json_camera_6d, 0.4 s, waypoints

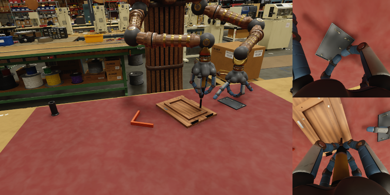R 323 -36 1037, 6 89 45, 81 22 -54, 24, tips 0 -22 178, 24 -3 178, 4 21 177, -19 3 177. L 577 -11 1184, 5 89 45, -32 -41 85, 5, tips 0 13 163, 146 0 157, 0 -12 163, -146 0 157. Base. Camera 589, -5 -89 -44
{"right": {"position": [0.323, -0.036, 1.037], "rotation": [0.580, -0.397, 0.711, 0.812, 0.221, -0.540], "gripper": 0.024, "thumb": [0.000, -0.022, 0.178], "index": [0.024, -0.003, 0.178], "middle": [0.004, 0.021, 0.177], "ring": [-0.019, 0.003, 0.177]}, "left": {"position": [0.577, -0.011, 1.184], "rotation": [-0.946, 0.186, -0.265, -0.320, -0.410, 0.854], "gripper": 0.005, "thumb": [0.000, 0.013, 0.163], "index": [0.146, 0.000, 0.157], "middle": [0.000, -0.012, 0.163], "ring": [-0.146, 0.000, 0.157]}, "base": [0.000, 0.000, 0.000]}

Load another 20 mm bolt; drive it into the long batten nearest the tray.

{"right": {"position": [0.323, -0.025, 1.043], "rotation": [0.582, -0.394, 0.712, 0.812, 0.223, -0.540], "gripper": 0.009, "thumb": [0.000, 0.005, 0.161], "index": [-0.014, -0.001, 0.152], "middle": [0.001, -0.014, 0.152], "ring": [0.017, 0.000, 0.152]}, "left": {"position": [0.577, -0.010, 1.184], "rotation": [-0.946, 0.186, -0.265, -0.320, -0.411, 0.854], "gripper": 0.005, "thumb": [0.000, 0.012, 0.163], "index": [0.145, 0.000, 0.158], "middle": [0.000, -0.012, 0.163], "ring": [-0.146, 0.000, 0.158]}, "base": [0.000, 0.000, 0.000]}
